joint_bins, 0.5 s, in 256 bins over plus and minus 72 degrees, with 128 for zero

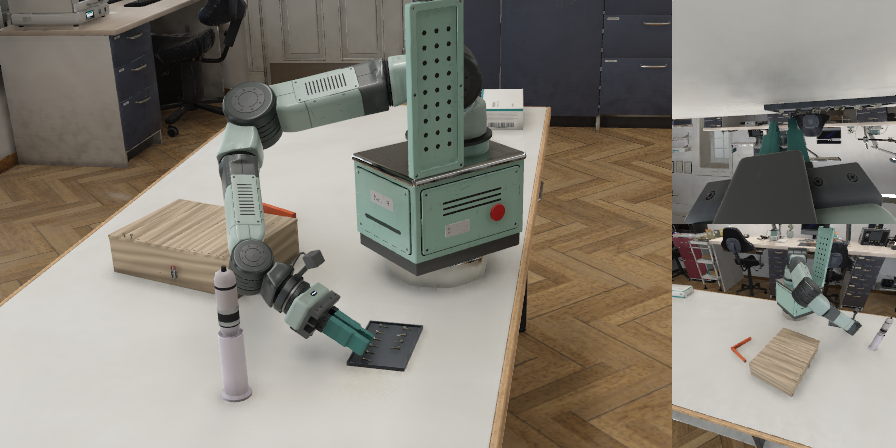R joints -58 95 55 95 -19 49 60, -224 317 36, -72 -51 -47, 62 -78 -12, 13. Camera -1368 1002 772, 81 -46 -37, -51 -86 -5

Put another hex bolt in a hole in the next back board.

128 131 128 126 125 128 128 36
